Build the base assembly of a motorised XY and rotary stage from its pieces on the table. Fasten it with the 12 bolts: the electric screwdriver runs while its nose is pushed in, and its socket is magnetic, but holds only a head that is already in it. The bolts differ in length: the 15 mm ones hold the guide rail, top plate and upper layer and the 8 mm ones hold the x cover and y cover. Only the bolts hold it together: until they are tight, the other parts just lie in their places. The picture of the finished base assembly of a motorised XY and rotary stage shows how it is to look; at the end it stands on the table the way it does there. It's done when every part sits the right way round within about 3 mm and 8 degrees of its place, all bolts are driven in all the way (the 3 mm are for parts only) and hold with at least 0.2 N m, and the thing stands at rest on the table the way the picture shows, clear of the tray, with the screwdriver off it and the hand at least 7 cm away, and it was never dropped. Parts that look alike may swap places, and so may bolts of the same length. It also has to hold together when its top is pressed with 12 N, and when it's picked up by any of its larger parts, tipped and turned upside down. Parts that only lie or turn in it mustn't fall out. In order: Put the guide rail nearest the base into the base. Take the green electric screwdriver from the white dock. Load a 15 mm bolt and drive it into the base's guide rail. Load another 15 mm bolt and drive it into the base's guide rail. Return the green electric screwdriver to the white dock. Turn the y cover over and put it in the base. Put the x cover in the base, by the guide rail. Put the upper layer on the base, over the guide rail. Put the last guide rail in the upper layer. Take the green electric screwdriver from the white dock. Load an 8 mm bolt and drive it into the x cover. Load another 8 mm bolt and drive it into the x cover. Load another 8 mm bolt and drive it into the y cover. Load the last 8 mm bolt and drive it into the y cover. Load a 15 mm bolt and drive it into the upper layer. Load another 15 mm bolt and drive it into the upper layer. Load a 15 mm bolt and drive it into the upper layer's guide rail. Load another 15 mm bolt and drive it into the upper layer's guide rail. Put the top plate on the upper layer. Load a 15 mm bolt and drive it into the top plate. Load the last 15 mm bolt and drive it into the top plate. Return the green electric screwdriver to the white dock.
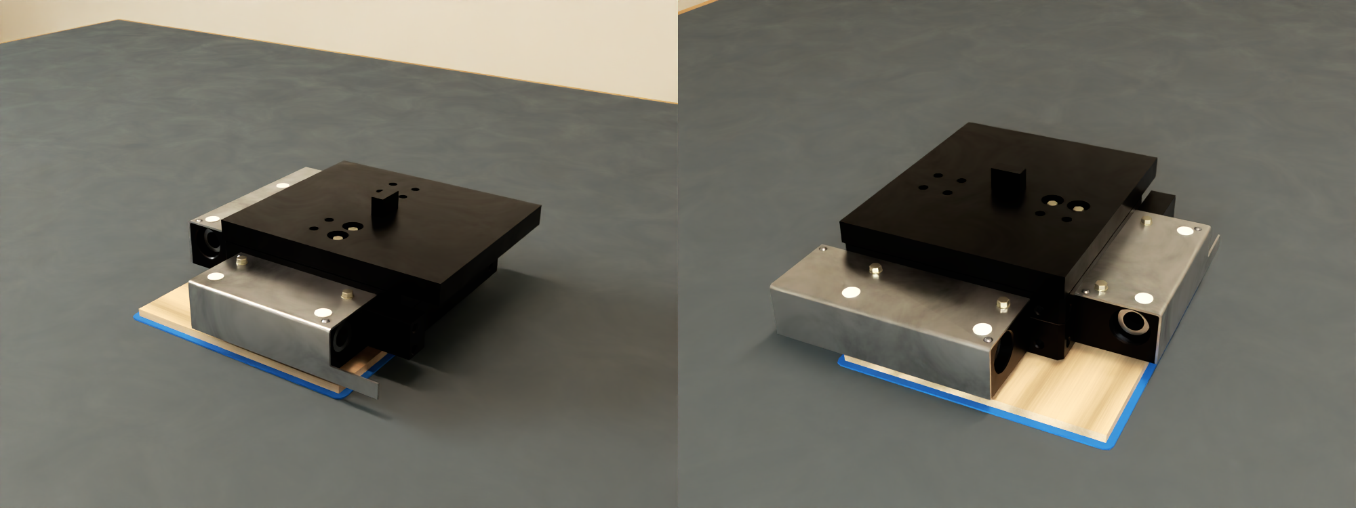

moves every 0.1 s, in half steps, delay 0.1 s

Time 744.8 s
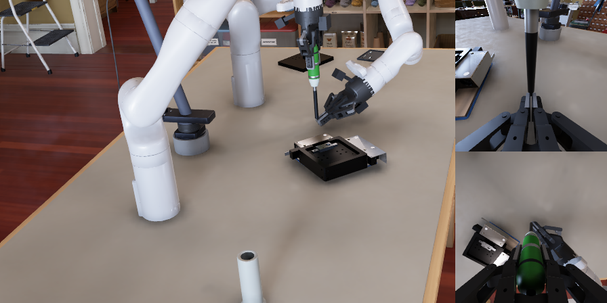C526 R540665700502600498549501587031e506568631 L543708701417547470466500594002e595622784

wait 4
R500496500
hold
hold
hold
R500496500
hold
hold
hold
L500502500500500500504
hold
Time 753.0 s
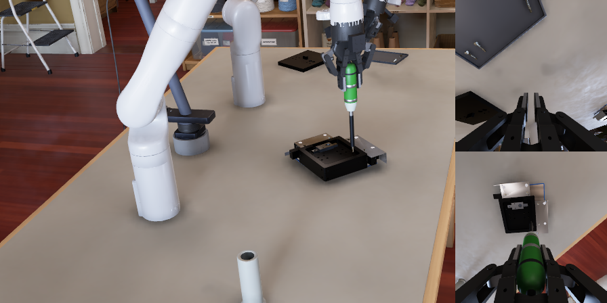C526 R556660641500600497594501533031e494556600 L592695816469591472542486410010e566577801

L523516566517448504500
L521524561516450502500
L518532547511460502500
L513534534509470501500
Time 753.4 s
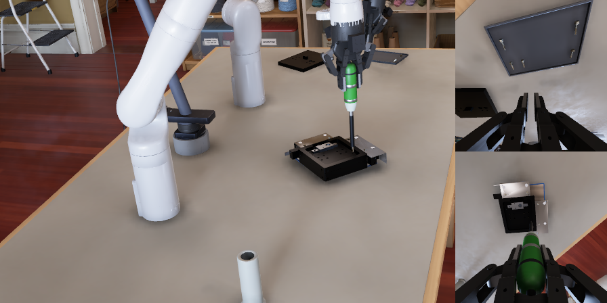C526 R556660641500600497594501533031e494556600 L596698828476593472569496428010e568581804

L507536519504482500500
L505534509504492499500
L503528501502498499500
L502518499
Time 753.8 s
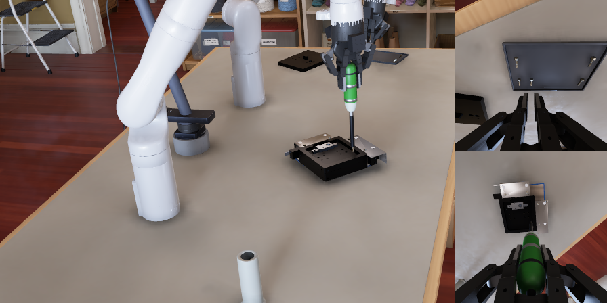C526 R556660641500600497594501533031e494556600 L598705833479594473579500439010e570586807

L501510497
L499506498
hold
hold
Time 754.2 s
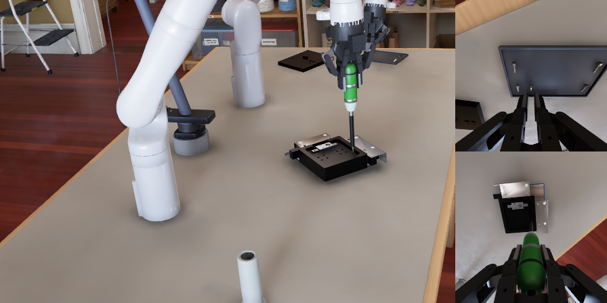C526 R556660641500600497594501533031e494556600 L599708832479594473579500439010e571587807

hold
hold
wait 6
R499500503
R500502504
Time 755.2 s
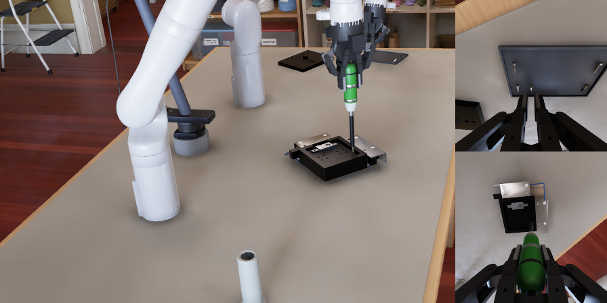C526 R556660641500600497594501533031e494556600 L599708833480594473579500439010e571587807

R500504504
R501504502
R500504500
R500504500
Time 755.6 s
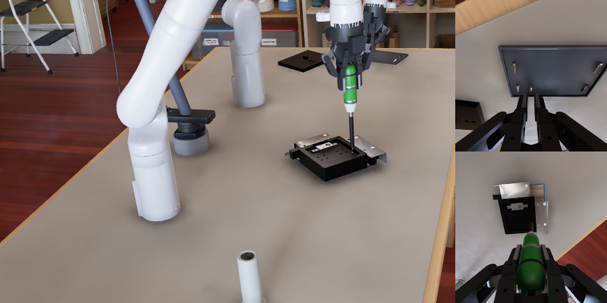C526 R556661642500600497594501533031e495557600 L599708833480594473579500439010e571587807

hold
R500502500
R501504502
hold
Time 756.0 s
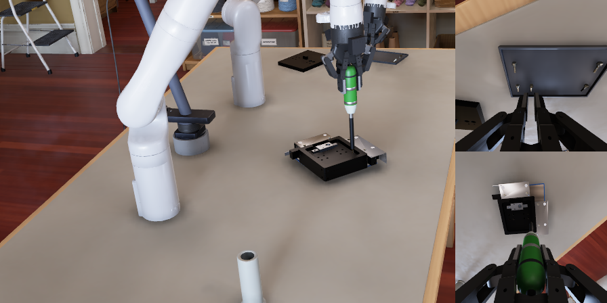C526 R556662642500600497594501533031e495557600 L599708833480594473579500439010e571587807

R500500500
R500498500
hold
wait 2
R500504500
